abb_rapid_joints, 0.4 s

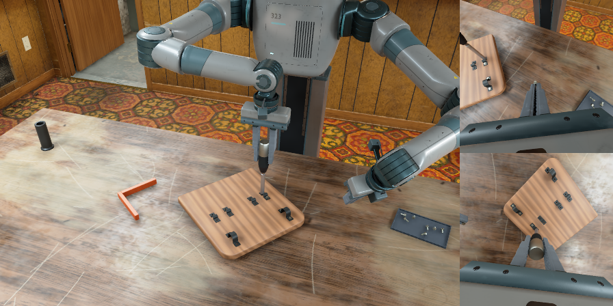R joints 90 14 -95 104 -91 86 90, 531 21 162, -1 0 -100, 0 -100 0, 32. L joints 65 47 -72 84 105 -98 74, 544 278 82, -45 -33 -83, -60 80 1, 3. Torso joints 693. Base. Camera 1486 259 857, -77 -28 -57, -33 94 -1
T_ROB_R: MoveAbsJ [90.4,14.5,-94.5,104.0,-90.7,85.7,89.6], vmax, fine, tool0;
T_ROB_R: g_MoveTo 31.6;
T_ROB_L: MoveAbsJ [64.9,46.5,-71.8,83.8,105.2,-98.0,73.5], vmax, fine, tool0;
T_ROB_L: g_MoveTo 2.7;
Set_torso [693.1];
Set_base [0.0,0.0,0.0];

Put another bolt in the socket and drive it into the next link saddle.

T_ROB_R: MoveAbsJ [90.1,14.5,-94.7,104.1,-91.1,85.4,89.9], vmax, fine, tool0;
T_ROB_R: g_MoveTo 22.0;
T_ROB_L: MoveAbsJ [53.3,54.7,-63.1,90.1,116.1,-77.8,95.6], vmax, fine, tool0;
T_ROB_L: g_MoveTo 0.4;
